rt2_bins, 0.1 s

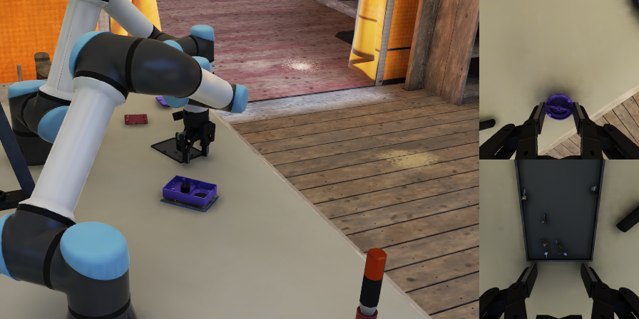R 498 221 23, 0 0 -100, 94 34 0, 66. L 620 468 44, 4 3 -100, 64 76 4, 43. Camera -117 -1371 876, 39 80 -45, 91 -41 4

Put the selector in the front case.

0 128 129 134 128 128 128 57 126 124 136 128 128 142 155
